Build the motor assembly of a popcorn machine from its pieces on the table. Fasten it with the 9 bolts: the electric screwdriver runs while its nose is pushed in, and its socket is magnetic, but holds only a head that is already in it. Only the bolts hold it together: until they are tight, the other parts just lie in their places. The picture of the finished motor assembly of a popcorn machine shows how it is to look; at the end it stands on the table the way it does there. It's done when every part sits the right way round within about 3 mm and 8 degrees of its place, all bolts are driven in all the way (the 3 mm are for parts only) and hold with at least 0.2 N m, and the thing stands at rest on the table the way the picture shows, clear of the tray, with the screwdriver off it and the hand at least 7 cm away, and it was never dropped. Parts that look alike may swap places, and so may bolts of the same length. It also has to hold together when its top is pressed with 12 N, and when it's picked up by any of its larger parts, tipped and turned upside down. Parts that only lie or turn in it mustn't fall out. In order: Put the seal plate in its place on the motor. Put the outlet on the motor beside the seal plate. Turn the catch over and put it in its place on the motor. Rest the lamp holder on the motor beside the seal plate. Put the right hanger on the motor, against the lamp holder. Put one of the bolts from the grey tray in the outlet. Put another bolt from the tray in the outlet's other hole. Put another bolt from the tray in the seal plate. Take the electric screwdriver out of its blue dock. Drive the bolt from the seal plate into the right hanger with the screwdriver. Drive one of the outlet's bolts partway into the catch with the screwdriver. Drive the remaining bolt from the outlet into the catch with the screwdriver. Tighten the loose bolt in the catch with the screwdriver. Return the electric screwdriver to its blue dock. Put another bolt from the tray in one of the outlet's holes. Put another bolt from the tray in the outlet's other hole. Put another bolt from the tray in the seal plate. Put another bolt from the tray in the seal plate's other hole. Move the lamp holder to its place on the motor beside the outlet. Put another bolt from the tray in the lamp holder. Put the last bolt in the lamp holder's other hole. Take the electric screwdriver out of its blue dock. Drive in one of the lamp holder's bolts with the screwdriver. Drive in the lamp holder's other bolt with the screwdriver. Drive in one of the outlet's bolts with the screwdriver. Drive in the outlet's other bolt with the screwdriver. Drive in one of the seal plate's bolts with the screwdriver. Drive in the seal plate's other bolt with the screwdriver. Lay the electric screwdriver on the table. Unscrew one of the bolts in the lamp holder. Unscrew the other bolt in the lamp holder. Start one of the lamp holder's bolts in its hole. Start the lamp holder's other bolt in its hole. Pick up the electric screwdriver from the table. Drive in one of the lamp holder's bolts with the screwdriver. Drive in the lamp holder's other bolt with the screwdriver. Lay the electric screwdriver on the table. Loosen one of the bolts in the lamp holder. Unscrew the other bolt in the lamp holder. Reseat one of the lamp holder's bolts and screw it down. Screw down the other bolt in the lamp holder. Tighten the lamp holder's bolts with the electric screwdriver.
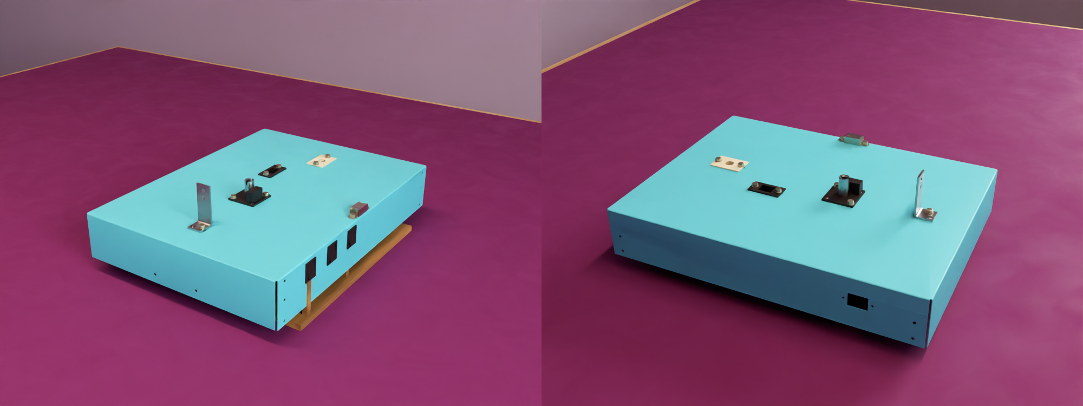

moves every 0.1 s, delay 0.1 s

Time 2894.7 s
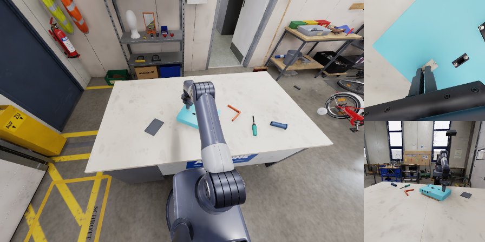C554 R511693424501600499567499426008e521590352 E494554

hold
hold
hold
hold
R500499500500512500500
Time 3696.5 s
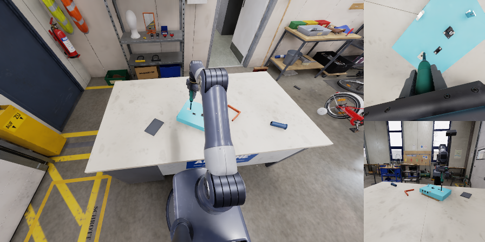C554 R514660424496600497558500419031e523571346 E494554

hold
hold
hold
hold
hold
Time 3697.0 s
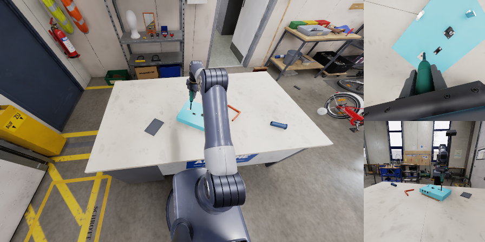C554 R514660424496600497558500419031e523571346 E494554

hold
hold
hold
hold
hold
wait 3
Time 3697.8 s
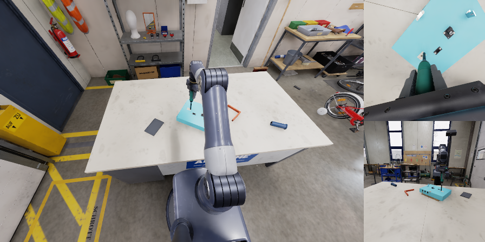C554 R514660424496600497558500419031e523571346 E494554

hold
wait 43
R500501499
R500502499
R500503499
R500503499
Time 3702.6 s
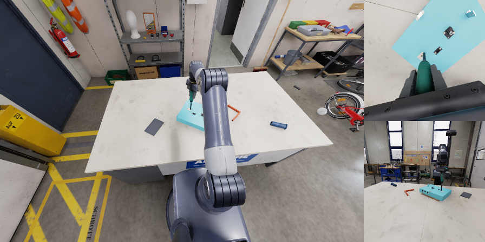C554 R514660424496600497558500419031e523571346 E494554

R500503499
hold
hold
R501503499
R501503499
